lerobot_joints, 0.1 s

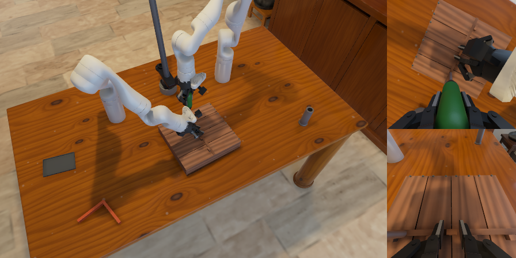R joints -9 46 -42 121 -48 13 120, 391 -9 850, -3 64 -77, 100 5 0, 28. L joints 27 26 -43 95 21 67 -105, 301 -20 992, 2 2 -100, 50 -87 -1, 37. Camera 1078 -391 1966, -51 27 -82, 45 89 1
{"right_j1.pos": -9.4, "right_j2.pos": 46.0, "right_j3.pos": -42.0, "right_j4.pos": 121.4, "right_j5.pos": -47.5, "right_j6.pos": 12.6, "right_j7.pos": 119.6, "right_grip.pos": 33, "left_j1.pos": 27.0, "left_j2.pos": 26.2, "left_j3.pos": -42.8, "left_j4.pos": 95.1, "left_j5.pos": 20.5, "left_j6.pos": 67.0, "left_j7.pos": -104.8, "left_grip.pos": 43}

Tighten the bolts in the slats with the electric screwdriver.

{"right_j1.pos": -9.5, "right_j2.pos": 46.0, "right_j3.pos": -42.0, "right_j4.pos": 121.4, "right_j5.pos": -47.6, "right_j6.pos": 12.6, "right_j7.pos": 119.6, "right_grip.pos": 33, "left_j1.pos": 26.8, "left_j2.pos": 26.6, "left_j3.pos": -42.6, "left_j4.pos": 95.4, "left_j5.pos": 20.5, "left_j6.pos": 66.4, "left_j7.pos": -104.7, "left_grip.pos": 0}
